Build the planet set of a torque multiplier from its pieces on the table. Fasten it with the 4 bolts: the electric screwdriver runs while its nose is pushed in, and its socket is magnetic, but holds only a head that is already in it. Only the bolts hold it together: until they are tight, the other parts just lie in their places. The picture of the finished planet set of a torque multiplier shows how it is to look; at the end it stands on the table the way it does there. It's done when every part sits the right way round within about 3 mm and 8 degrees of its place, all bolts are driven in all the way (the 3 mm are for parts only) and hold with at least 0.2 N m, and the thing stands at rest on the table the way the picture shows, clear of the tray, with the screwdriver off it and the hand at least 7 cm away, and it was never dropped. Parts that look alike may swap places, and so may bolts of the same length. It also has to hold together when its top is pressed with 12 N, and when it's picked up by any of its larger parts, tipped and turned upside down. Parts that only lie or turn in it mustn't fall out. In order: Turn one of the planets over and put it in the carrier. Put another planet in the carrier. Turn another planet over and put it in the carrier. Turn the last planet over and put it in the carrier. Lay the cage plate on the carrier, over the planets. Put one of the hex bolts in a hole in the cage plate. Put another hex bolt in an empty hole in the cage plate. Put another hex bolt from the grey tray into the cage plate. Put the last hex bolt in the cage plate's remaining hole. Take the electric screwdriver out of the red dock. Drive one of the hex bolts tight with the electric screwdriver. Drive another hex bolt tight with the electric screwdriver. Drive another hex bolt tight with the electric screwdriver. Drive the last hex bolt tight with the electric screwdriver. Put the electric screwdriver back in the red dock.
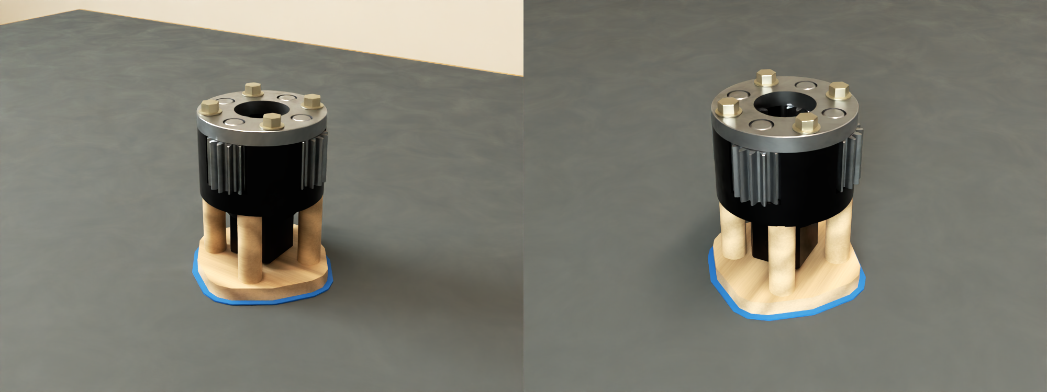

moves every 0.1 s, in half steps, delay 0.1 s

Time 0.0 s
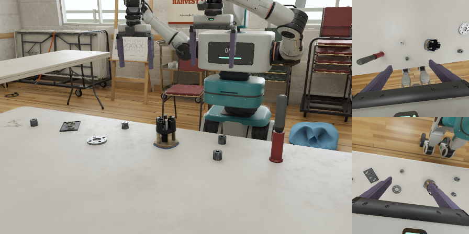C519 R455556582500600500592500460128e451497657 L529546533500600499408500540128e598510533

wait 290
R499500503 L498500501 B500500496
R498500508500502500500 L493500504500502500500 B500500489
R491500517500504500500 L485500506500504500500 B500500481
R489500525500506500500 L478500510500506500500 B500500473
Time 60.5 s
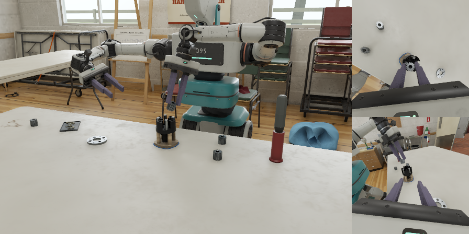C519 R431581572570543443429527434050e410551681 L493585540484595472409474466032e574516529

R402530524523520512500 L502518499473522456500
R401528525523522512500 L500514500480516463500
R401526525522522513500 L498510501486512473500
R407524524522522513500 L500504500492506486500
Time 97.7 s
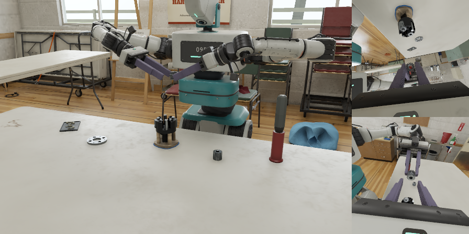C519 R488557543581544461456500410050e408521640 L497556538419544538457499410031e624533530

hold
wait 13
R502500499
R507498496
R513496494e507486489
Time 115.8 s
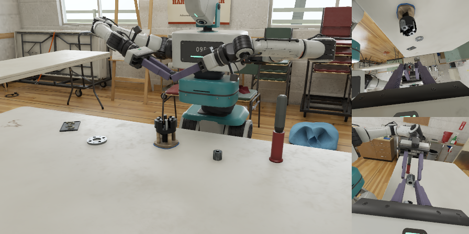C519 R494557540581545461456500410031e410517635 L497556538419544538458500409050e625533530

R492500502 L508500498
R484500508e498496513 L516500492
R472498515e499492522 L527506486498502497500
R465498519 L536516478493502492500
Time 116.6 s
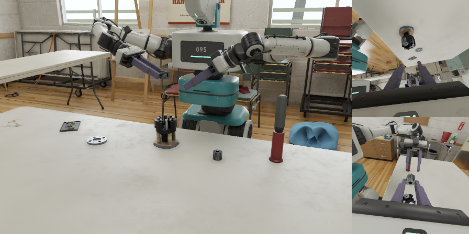C519 R483556546581544461456500410031e408518644 L510567529430564531455495411050e628531533

R496500500 L541578459471504457500
L542580453470504455500e462464491
L544582452469506453500
L544580452469506453500
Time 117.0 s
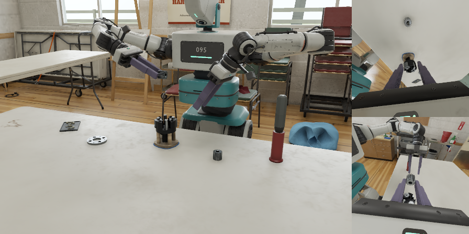C519 R482557546580545461456500410031e409518644 L519584519456589516450491414050e621524530

L540578454472506454500
L539574460475506455500
L540572462475508455500
L539572464474508453500e422484487
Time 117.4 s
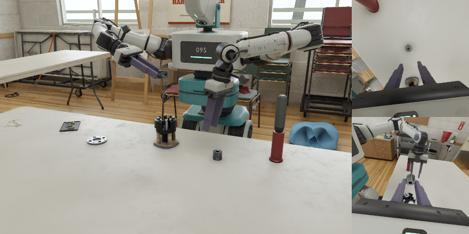C519 R482557546580545461456500410031e409518644 L527599511486599501443493418050e611521528

L532562471477506458500
L520548479481504465500
L514532489487504475500
L507518496492504484500
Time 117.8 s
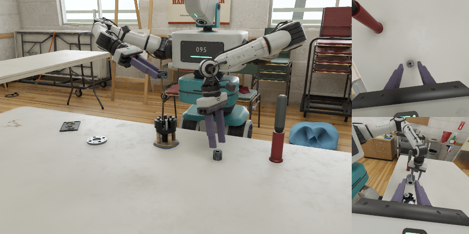C519 R482557546580545461456500410031e408518644 L533612505516597485438498422050e592520525

hold
L500502500499500498500
hold
hold
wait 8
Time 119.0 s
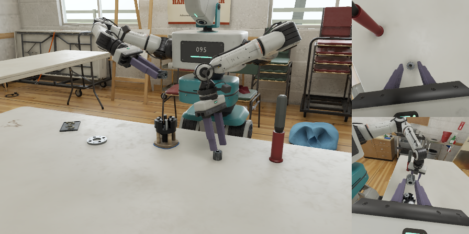C519 R482557546580545461456500410031e408518644 L534613505519597483437499422050e590520525

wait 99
R497500502
R489498502499502498500
R480498503499504498500e501496513
R473498502500506500500
R469496503500506500500
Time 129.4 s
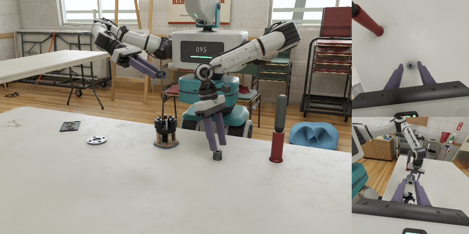C519 R479556546580544459454500411031e408518647 L534613505520597483437499422050e590520525

R461496505500508500500e500496523
R455496506500510500500
R451494509500510500500e503494531
R447494509500512500500
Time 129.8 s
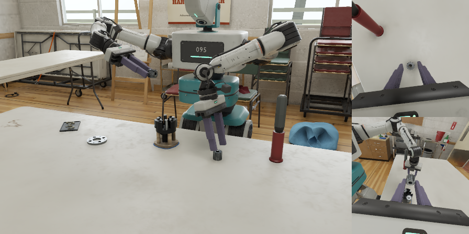C519 R470556547577544454449500414031e408517653 L534613505519597483437499422050e590520525

R446492512500512500500e503496536
R446492514500512500500
R444492515500512500500e507498538
R443492518501512502500
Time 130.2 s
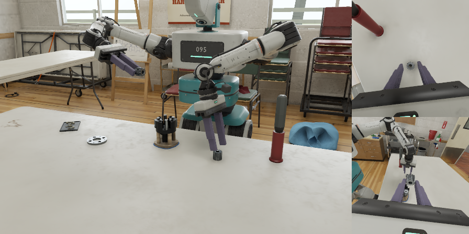C519 R460554550573544448442500419031e409517660 L534613505519597483437499422050e590520525

R444490520501514502500e506502541
R444494523500514500500e506502541
R447496525500512500500e507506538
R450496526500512500500e507510535
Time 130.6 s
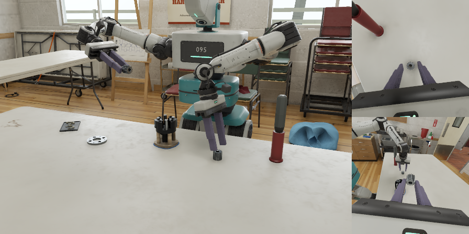C519 R447553554567544440434500425031e410518669 L534613505519597483437499422050e590520525

R453498526500510500500e507510535
R456502527500510500500
R460504527500510500500e507518531
R464506526502508499500
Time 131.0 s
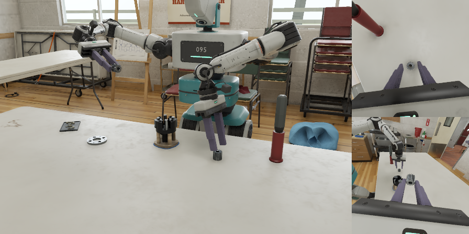C519 R436552560562544435427500431031e412522677 L534613505519597483437499422050e590520525

R472510524e500538523
R481514519501502502500e493560519 Le496492500
R489514513e490564511
R500510507e492552502
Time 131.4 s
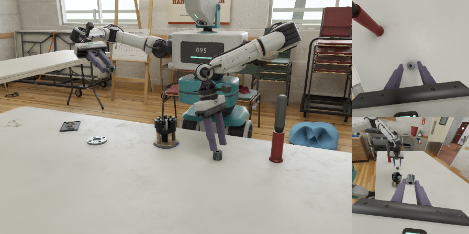C519 R430555565559544432424500434031e412530682 L534613505519597483437499422050e590520525

R504510502500498500500e495542496
R505510501500496500500
R508510502499494498500
R512508500499494498500
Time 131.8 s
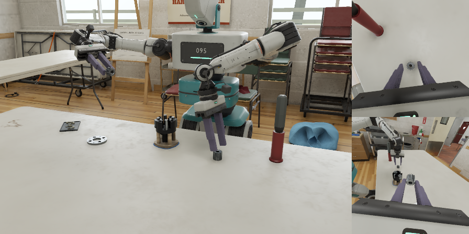C519 R430557566560545434426500433031e410540682 L534613505519597483437499422050e590520525

R514512496500494500500e493524488
R517510494500492500500e492520484
R522510494500490500500e493514481
R526510493500490500500e493510481 Le500504500
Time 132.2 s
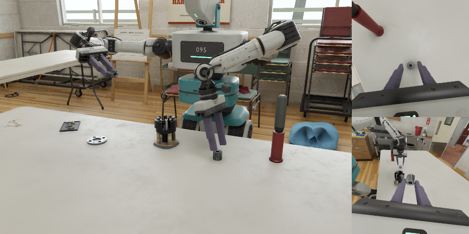C519 R434559565564544437430500429031e409544678 L534613505520597483437499422050e589518525

R527510491500488500500e492508479
R531500490500486500500
R534500491498486501500e491496473
R533508492499488498500e494494478 Le501508502
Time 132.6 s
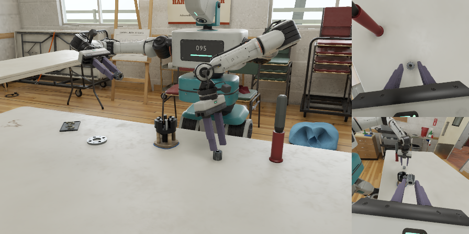C519 R439561564569545443436500423031e407546674 L534613505519597483437499422050e590519525

R528504492500488500500
R530500491500486500500e492490472
R530500491500486500500 Le498498501
R526506496500488500500e496488482
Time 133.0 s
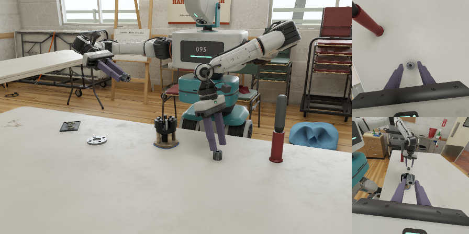C519 R446563562575545451445500417031e406546667 L534613505519597483437499422050e590519525

R521506496500490500500 Le501504502
R520500497497492499500e497480488
R517506497500492500500 Le501506502
R512500500500494500500e498480489
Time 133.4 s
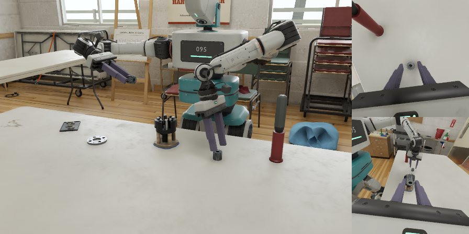C519 R451564561578544456451500413031e405544664 L534613505520597483437499422050e589519525

R512504500500494500500 Le501506502
R509498499498494501500e499482491
R507504500 Le503508501
R504498500499498498500e501486497
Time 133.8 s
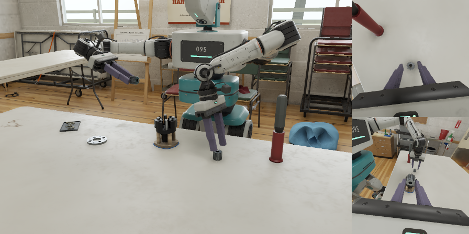C519 R453565561580545460455500411031e405542662 L534614505520597483437499422050e589519525

Le501506502
R500498500e501488497
Le501506502
Re501492497
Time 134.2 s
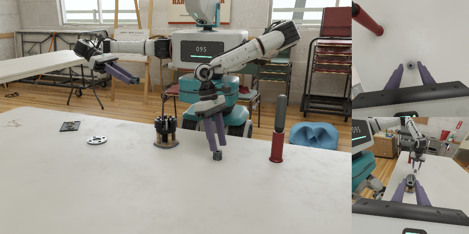C519 R454565561581544460456500410031e405541662 L534614505520597483437499422050e589519525

Re501492497
Re501486497
Re501488497
Re501488497
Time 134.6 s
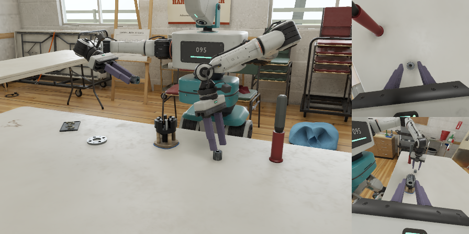C519 R454565561581544460456500410031e405542662 L534613505519597483437499422050e590519525

Re501488497
Re501488497
Re501488497
Re501488497
Re501488497
Re501488497
Re501488497
Re501488497
Re501488497
Re501488497
Re501488497
Re501488497
Re501488497
Re501488497
Re501488497
Re501488497
Re501488497
Re501488497
Re501488497
Re501488497
Re501488497
Re501488497
Re501488497
Re501488497
Re501488497
Re501488497
Re501488497
Re501488497
Re501488497
Re501488497
Re501488497
Re501488497
Re501488497
Re501488497
Re501488497
R502500499501500502500e501488497
R505502497501500509500
R513508494500498516500
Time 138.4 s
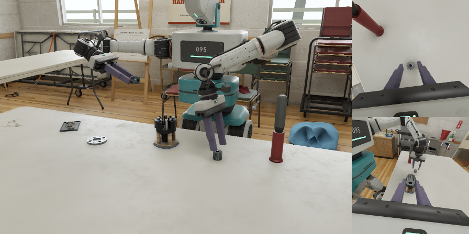C519 R454565561579547461456499410031e405540661 L534613505519597483437499422050e590519525

R523516488501498528500
R533520485502498538500
R539522483505498546500
R542524484505496551500e503456444
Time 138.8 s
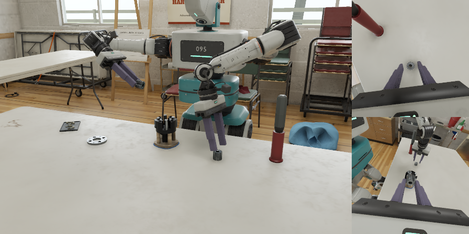C519 R461569558564567463459489409031e404536655 L534613505520597483437499422050e589519525

R542524481504494553500
R544524480507492554500
R543522483508492551500
R542522484509492549500
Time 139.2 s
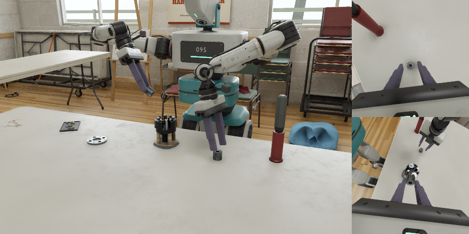C519 R469574554537588470470481407031e406526642 L534613505520597483437499422050e590519525

R540524485511490549500e558430395
R542526484514490550500
R542526481516490549500
R538526482518488550500
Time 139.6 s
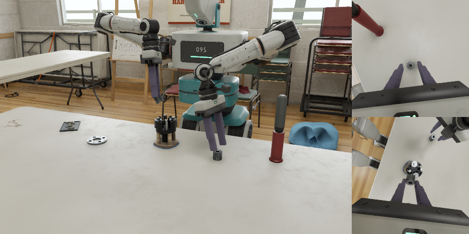C519 R479581550499598482486482403031e425509611 L534613505520597483437499422050e590519525

R529526487519488547500
R521524492518490545500e609478422
R511524495518490541500
R506520499515492533500
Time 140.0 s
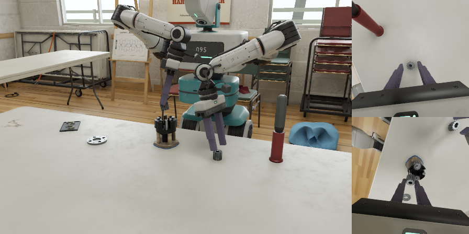C519 R484586548466594495498494400031e448504593 L534613505520597483437499422050e590519525

R502514499511496522500
R500506500505498511500
hold
R501500502500498500500
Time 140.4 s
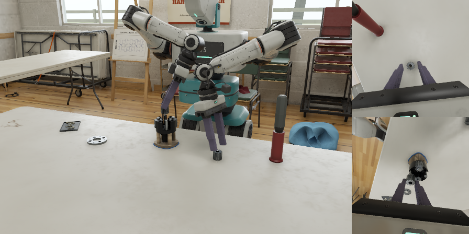C519 R484588547456590499501499400031e455505589 L534613505520597483437499422050e590519525

R500500500
hold
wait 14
R500500500
R500504500
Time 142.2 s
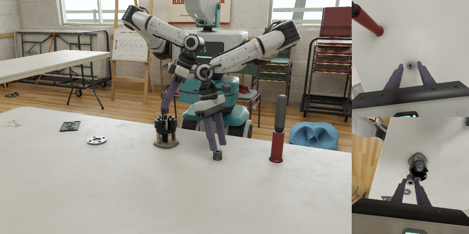C519 R484588547456590499501499400031e455505589 L534613505519597483437499422050e590519525

R500508500
R500510500
R500510500
R502510499
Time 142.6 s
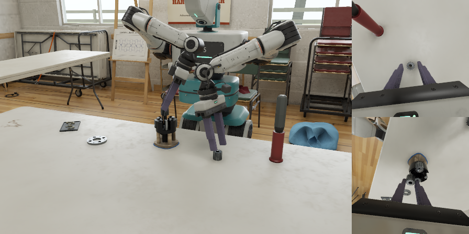C519 R484590547456590499501499400031e455506588 L534613505519597483437499422050e590519525

R502510499
R500510500
R500510500
R500510500
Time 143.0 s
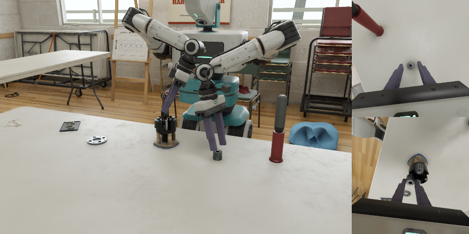C519 R484592547456590499501499400031e456507587 L534613505519597483437499422050e590519525

R500510500
R498510501
R500510500
R499510498501500502500
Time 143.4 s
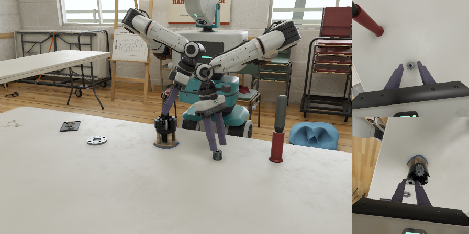C519 R484595547456590499501499400031e455509587 L534613505519597483437499422050e590519525

R499510498
R498510501
R498512501
R498512501
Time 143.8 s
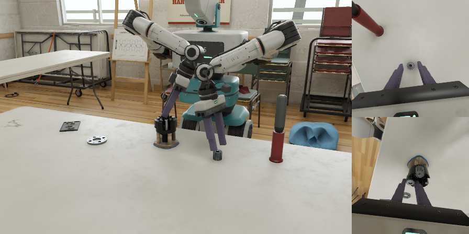C519 R484597547456590499501500400031e456510586 L534613505519597483437499422050e590519525

R499510498
hold
hold
hold
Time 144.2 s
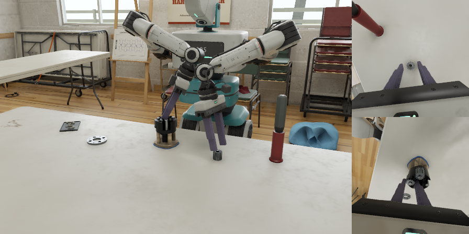C519 R484599547456590499501500400031e456511585 L534613505519597483437499422050e590519525

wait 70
R498500501500500500514
R498500501500500500509
hold
hold
R500500500
